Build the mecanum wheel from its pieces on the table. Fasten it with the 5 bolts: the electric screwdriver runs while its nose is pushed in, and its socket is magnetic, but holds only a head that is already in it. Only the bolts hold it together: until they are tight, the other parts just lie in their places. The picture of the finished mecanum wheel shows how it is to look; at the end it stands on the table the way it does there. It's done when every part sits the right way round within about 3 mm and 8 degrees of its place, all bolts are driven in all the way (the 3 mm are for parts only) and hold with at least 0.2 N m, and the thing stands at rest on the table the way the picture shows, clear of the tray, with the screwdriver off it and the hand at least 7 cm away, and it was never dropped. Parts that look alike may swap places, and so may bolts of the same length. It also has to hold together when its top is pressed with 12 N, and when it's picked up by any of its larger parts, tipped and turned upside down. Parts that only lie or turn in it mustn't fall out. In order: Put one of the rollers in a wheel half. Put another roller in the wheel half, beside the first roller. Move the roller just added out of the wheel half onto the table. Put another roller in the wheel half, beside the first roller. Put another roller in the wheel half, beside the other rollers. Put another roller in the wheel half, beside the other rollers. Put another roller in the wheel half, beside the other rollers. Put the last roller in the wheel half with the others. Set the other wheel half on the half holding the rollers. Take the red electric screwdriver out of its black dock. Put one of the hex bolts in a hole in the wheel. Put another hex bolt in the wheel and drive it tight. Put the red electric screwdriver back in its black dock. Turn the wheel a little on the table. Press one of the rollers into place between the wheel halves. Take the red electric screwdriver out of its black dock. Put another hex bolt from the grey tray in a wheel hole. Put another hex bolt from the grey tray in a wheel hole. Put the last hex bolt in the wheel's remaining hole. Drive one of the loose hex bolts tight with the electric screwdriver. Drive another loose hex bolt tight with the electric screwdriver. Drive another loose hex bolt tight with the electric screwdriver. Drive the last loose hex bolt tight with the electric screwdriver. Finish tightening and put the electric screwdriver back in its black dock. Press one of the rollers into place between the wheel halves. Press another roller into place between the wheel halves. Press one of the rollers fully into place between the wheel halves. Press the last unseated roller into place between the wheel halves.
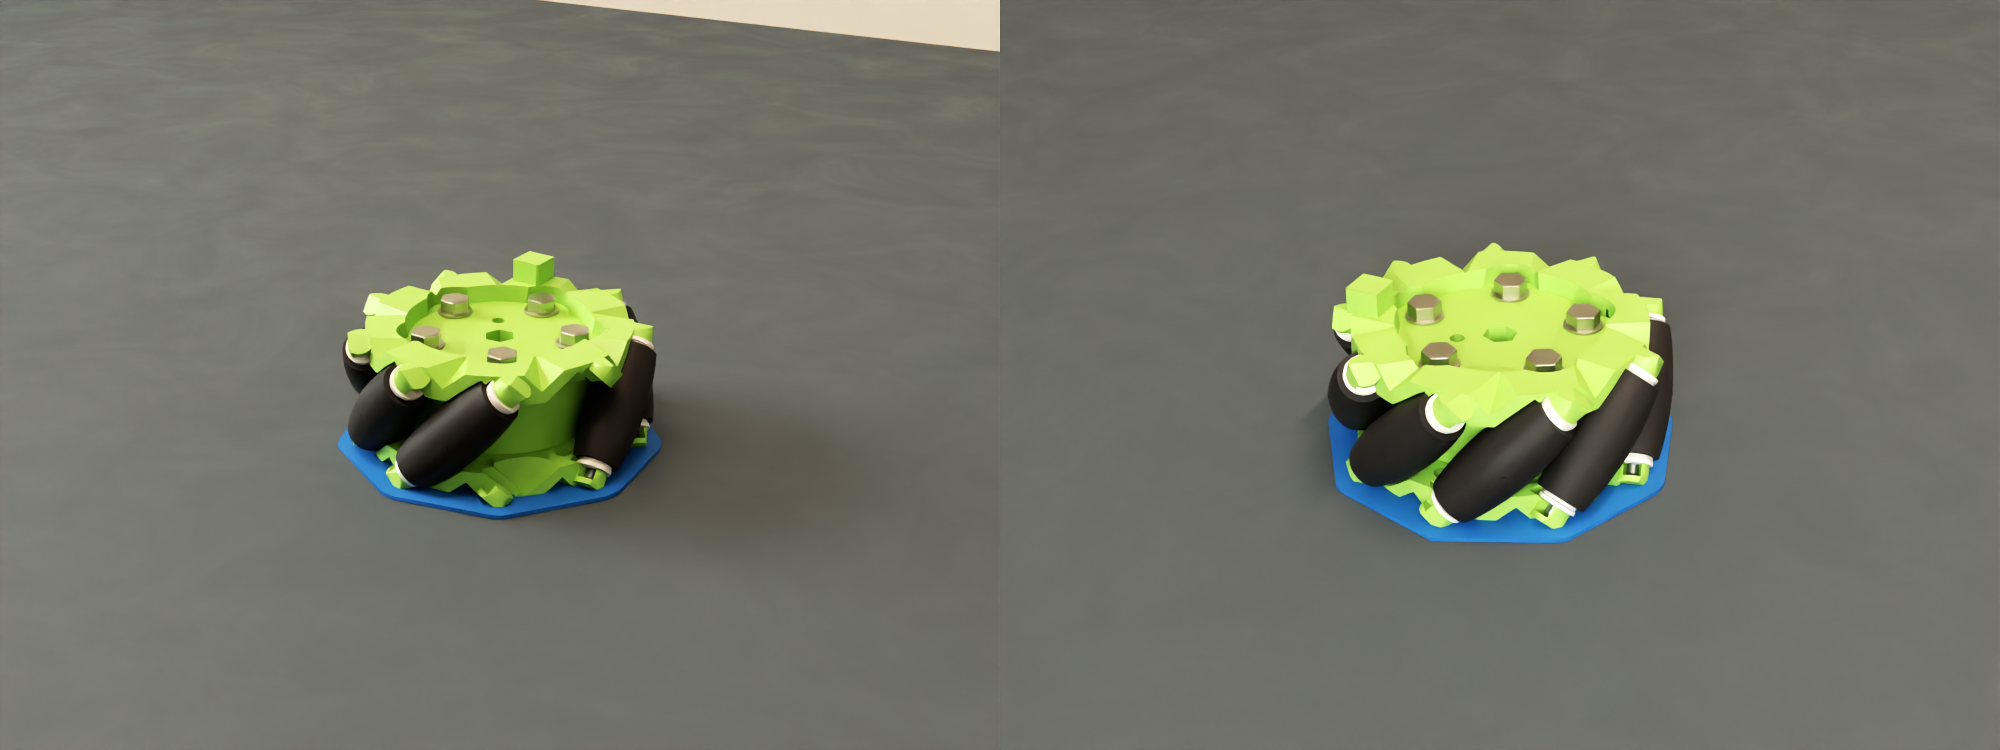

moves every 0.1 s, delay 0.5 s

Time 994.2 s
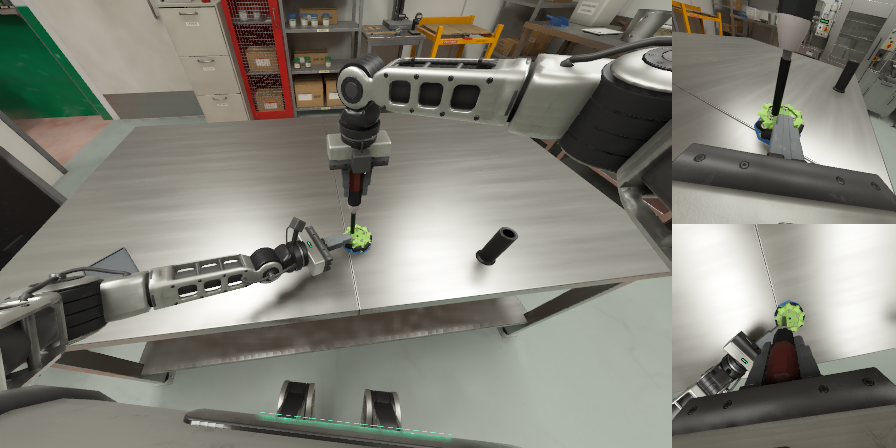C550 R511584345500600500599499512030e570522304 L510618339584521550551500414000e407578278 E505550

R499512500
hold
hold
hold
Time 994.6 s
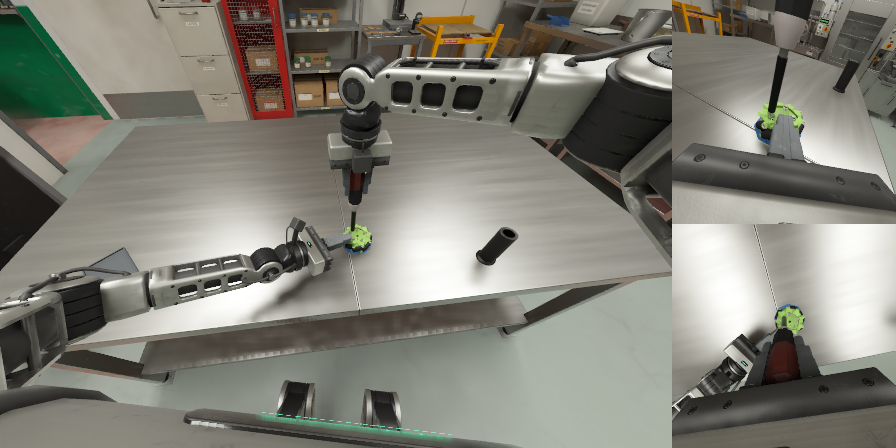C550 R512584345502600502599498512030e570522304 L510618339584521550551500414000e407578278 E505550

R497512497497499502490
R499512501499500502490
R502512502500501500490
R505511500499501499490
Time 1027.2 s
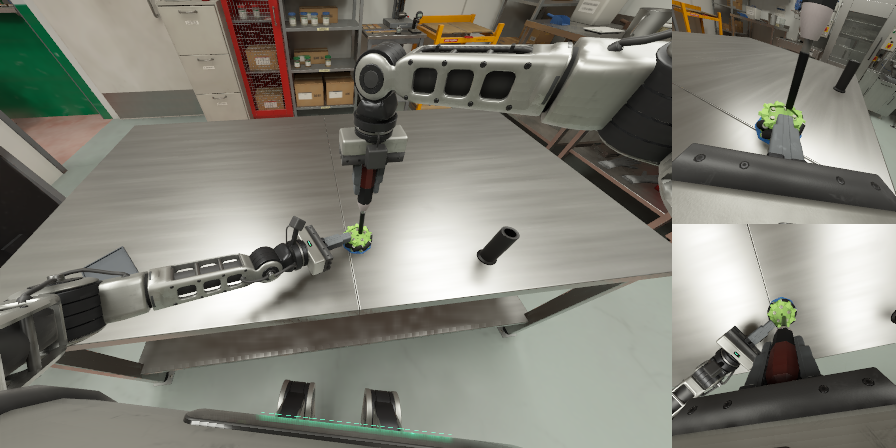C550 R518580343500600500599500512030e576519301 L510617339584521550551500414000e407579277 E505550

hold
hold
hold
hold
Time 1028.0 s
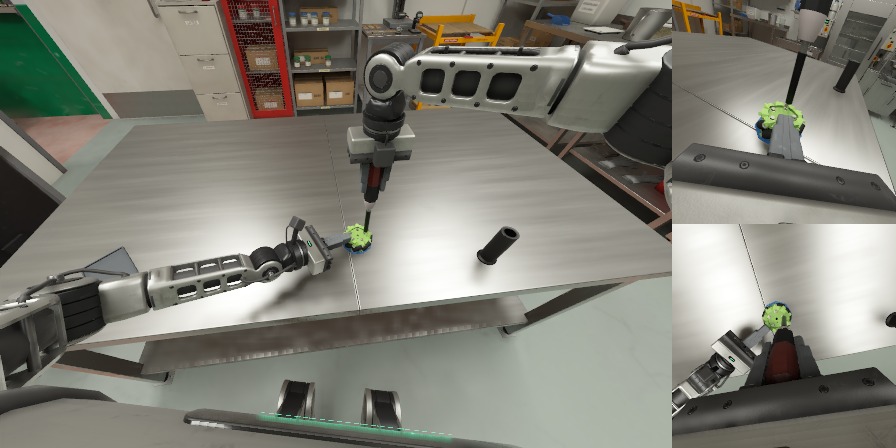C550 R521581344500600500599500512030e578520301 L510618339584521550551500414000e407579277 E505550

hold
hold
hold
hold
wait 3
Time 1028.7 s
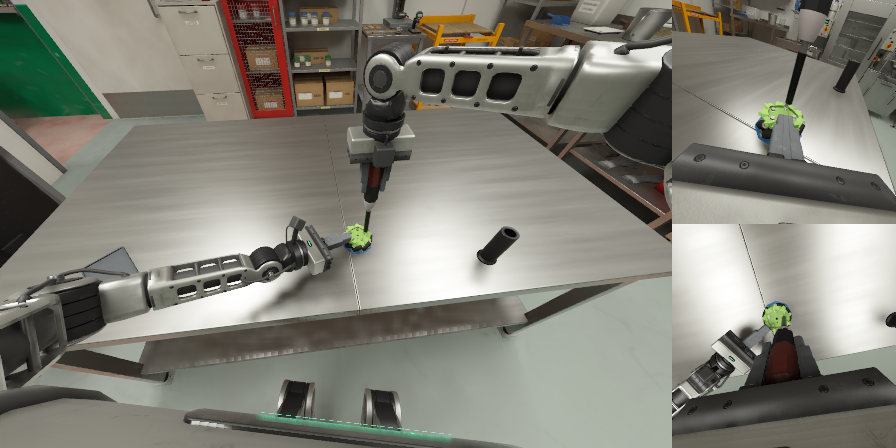C550 R521581344500600500599500512030e578520301 L510617339584521550551500414000e407579277 E505550

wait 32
R499499501
R498499502
hold
hold
hold
hold
hold
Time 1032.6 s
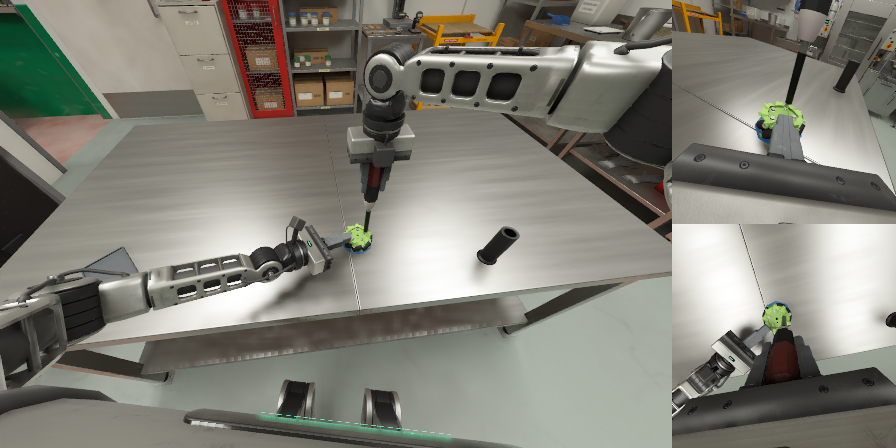C550 R521581345500600500599500512030e578520301 L510618339584521550551500414000e407579277 E505550

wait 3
R500500500
R500501500
R500503500
R500503500
R500503500
R500503500
R500504500
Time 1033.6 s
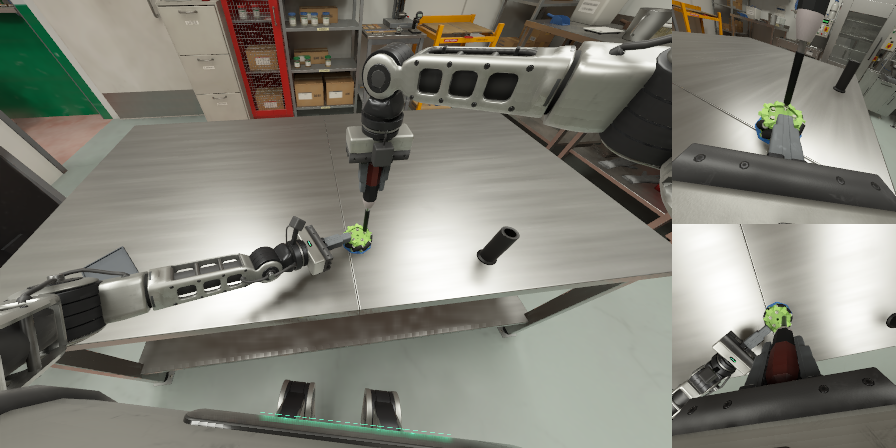C550 R520582345500600500599500512030e577520301 L510618339584521550551500414000e407579277 E505550

R500504500
R500505500
hold
R499504500
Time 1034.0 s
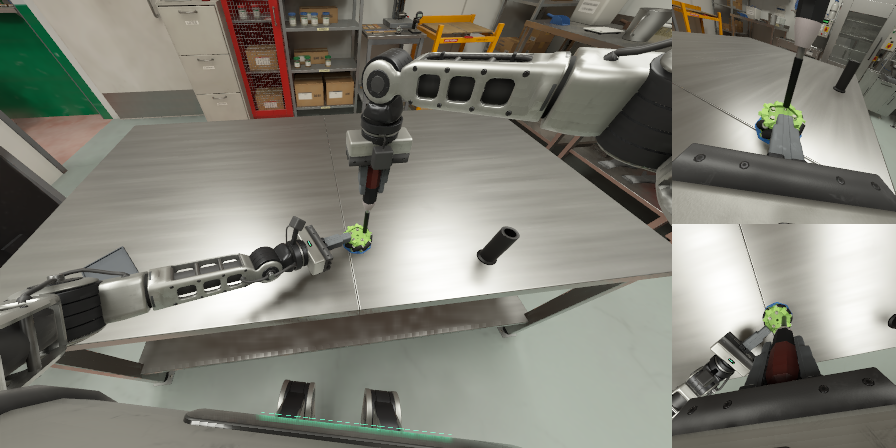C550 R520583345500600500599500512030e577521302 L510618339584521550551500414000e407579277 E505550

R499504500
hold
R500504500
R500504500
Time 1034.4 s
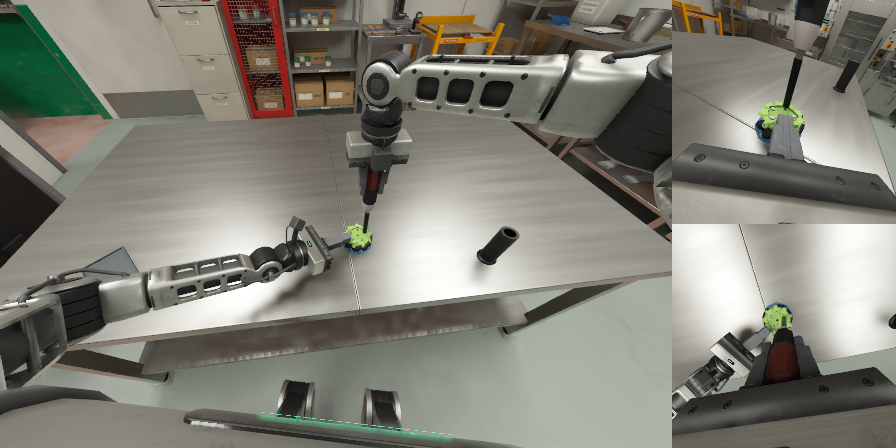C550 R520584345500600500599500512030e577521302 L510618339584521550551500414000e407579277 E505550

hold
R500504500
hold
R500504500
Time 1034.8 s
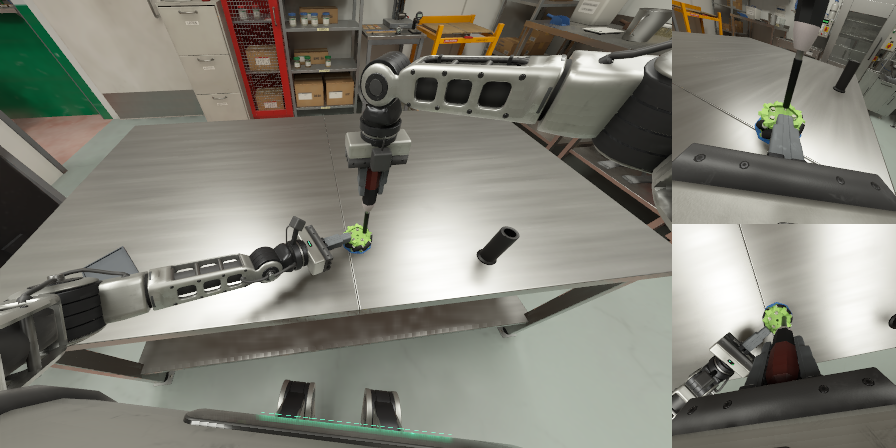C550 R520584345501600500599499512030e577521302 L510618339584521550551500414000e407579277 E505550

R500505500
hold
hold
hold
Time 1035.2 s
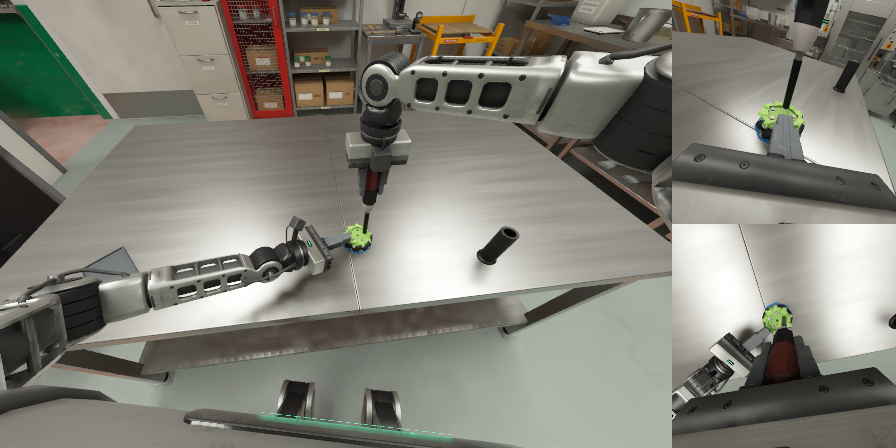C550 R520584345501600500599499512030e577521302 L510617339584521550551500414000e407579277 E505550

hold
hold
R500504500
hold
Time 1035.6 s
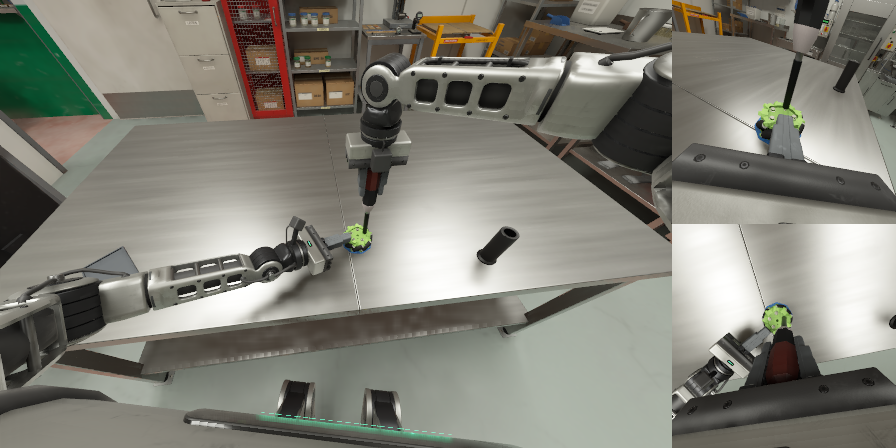C550 R520584345501600500599499512030e577521302 L510617339584521550551500414000e407579277 E505550

hold
R499504500
hold
R500505500
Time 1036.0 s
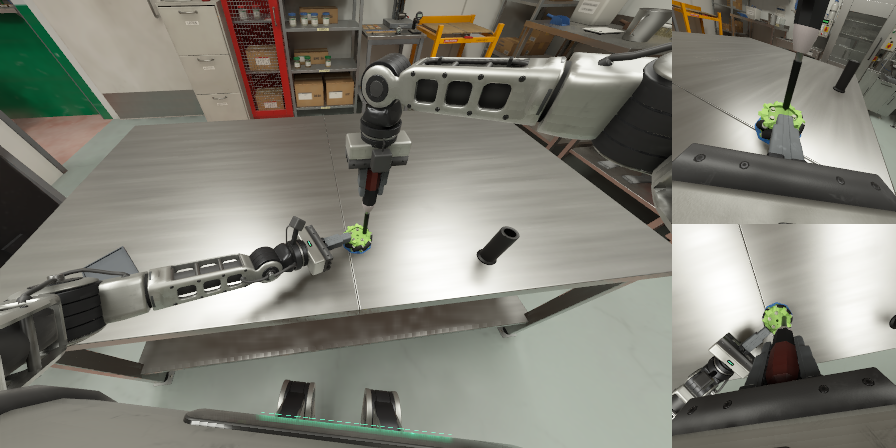C550 R520584345501600500599499512030e577522302 L510617339584521550551500414000e407579277 E505550

hold
hold
hold
hold
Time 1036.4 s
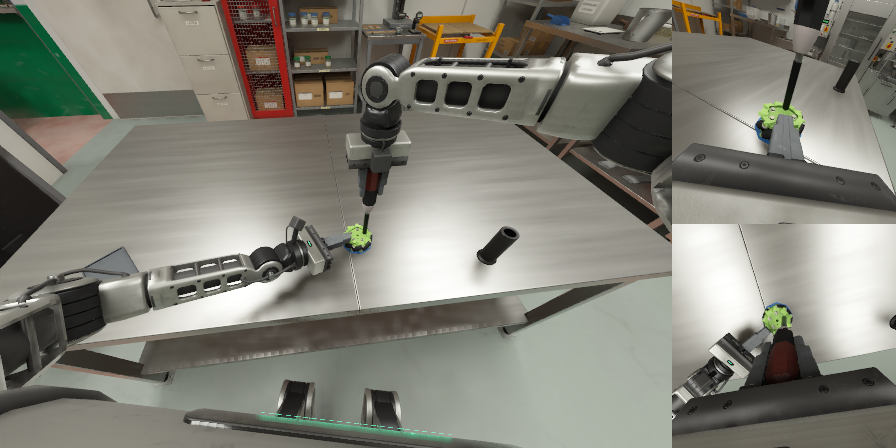C550 R520585345501600500599499512030e577522302 L510617339584521550551500414000e407579277 E505550

R500505500
hold
hold
hold
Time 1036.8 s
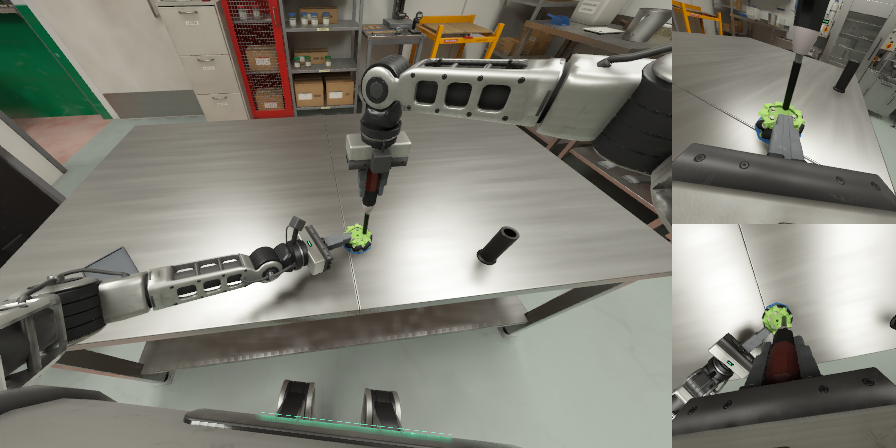C550 R520585345501600500599499512030e577522302 L510617339584521550551500414000e407579277 E505550

hold
R499505500
hold
hold
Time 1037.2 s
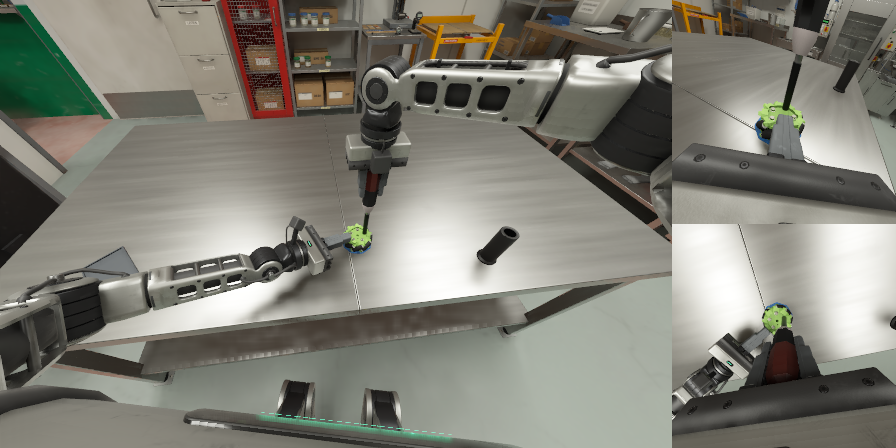C550 R520585345501600500599499512030e577522302 L510617339584521550551500414000e407579277 E505550

hold
hold
hold
hold
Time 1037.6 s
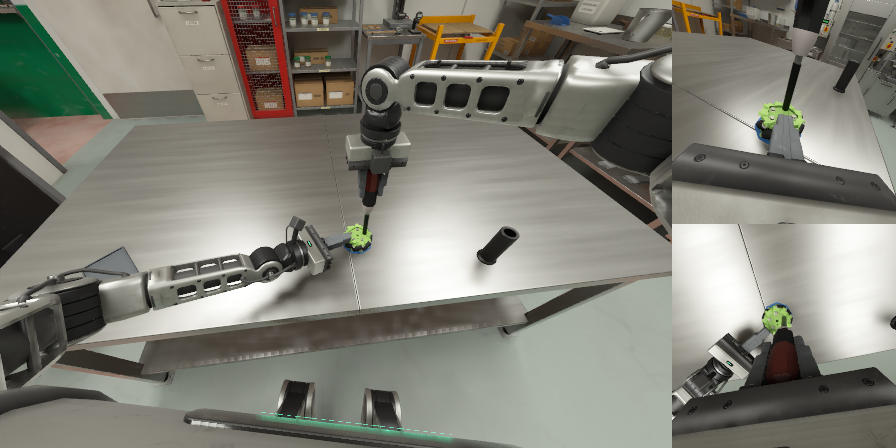C550 R520585345501600500599499512030e577522302 L510617339584521550551500414000e407579277 E505550

hold
hold
hold
hold
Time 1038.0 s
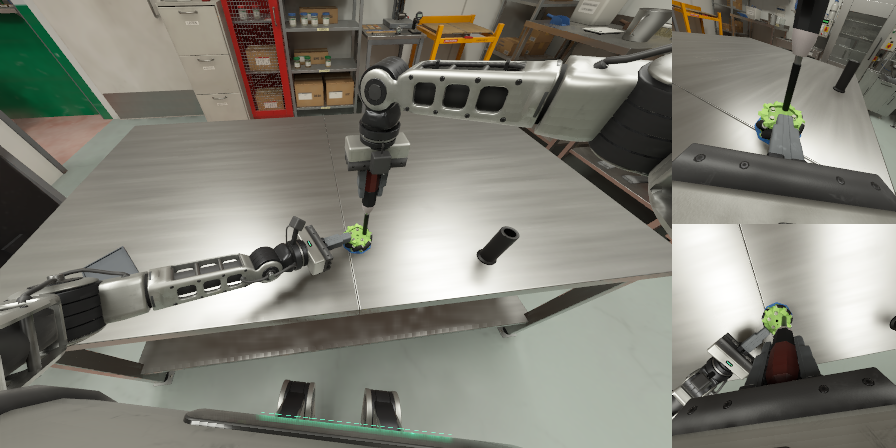C550 R520585345501600500599499512030e577522302 L510617339584521550551500414000e407579277 E505550

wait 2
R500502500
R500498501
R499494501
R497492502
R494489504
R491491507
R492497508
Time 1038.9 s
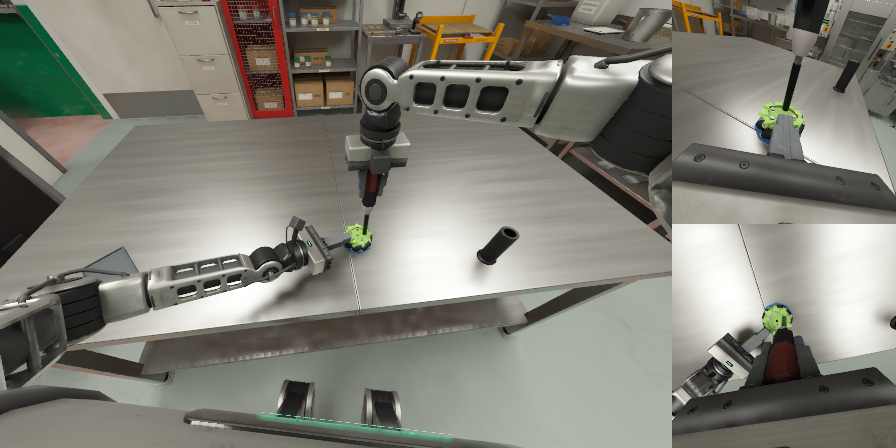C550 R520585345501600500599499512030e577522302 L510617339584521550551500414000e407579277 E505550

R493500506
R495501503
hold
hold
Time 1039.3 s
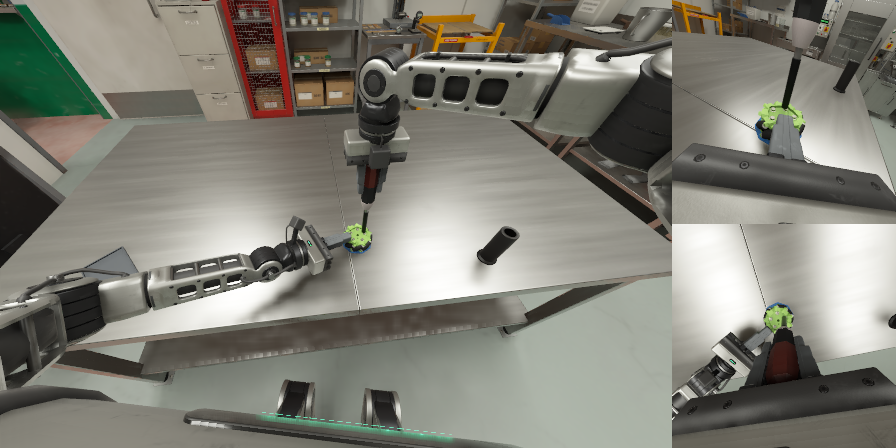C550 R519582346500600500599500512030e575521302 L510617339584521550551500414000e407579277 E505550

hold
R500499500
hold
hold
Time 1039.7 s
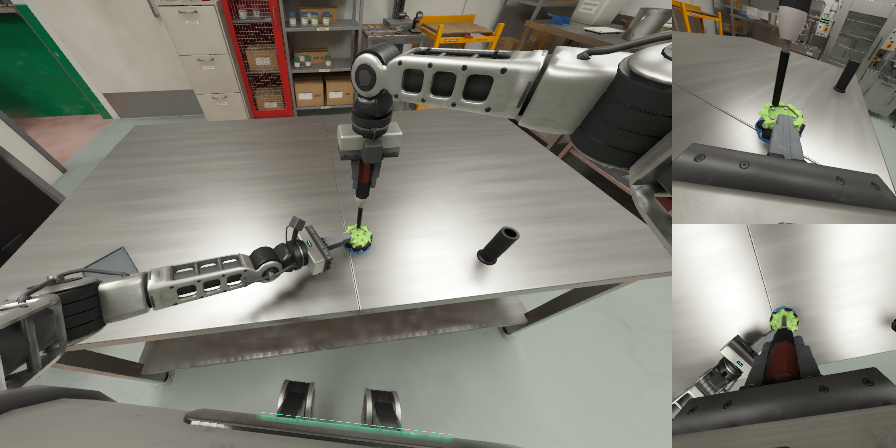C550 R516582348500600500599500512030e571521303 L510618339584521550551500414000e407579277 E505550

hold
hold
hold
hold
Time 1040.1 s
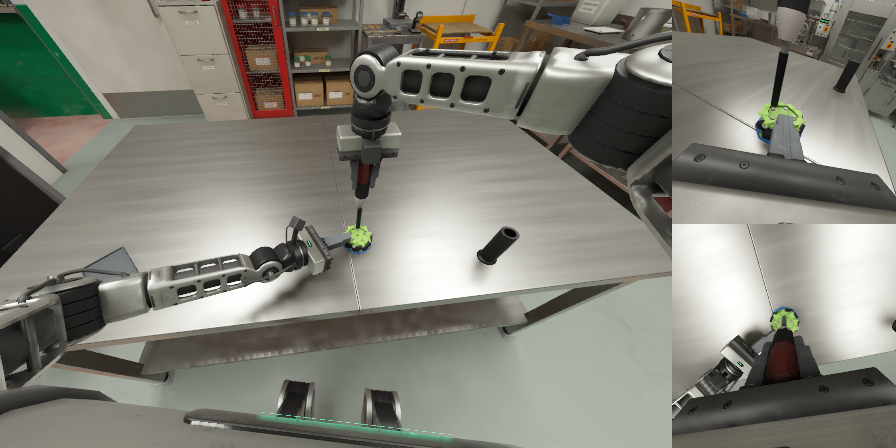C550 R516582348500600500599500512030e571521303 L510618339584521550551500414000e407579277 E505550

hold
hold
hold
hold
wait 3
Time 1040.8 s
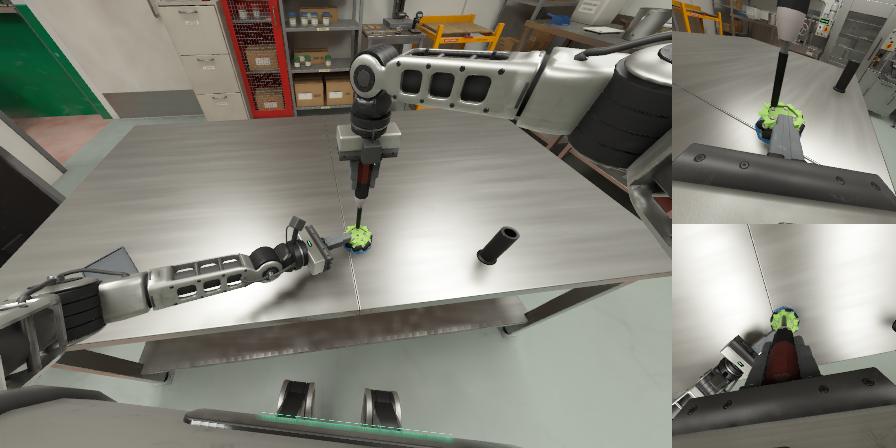C550 R516582348500600500599500512030e571521303 L510617339584521550551500414000e407579277 E505550

hold
hold
hold
hold
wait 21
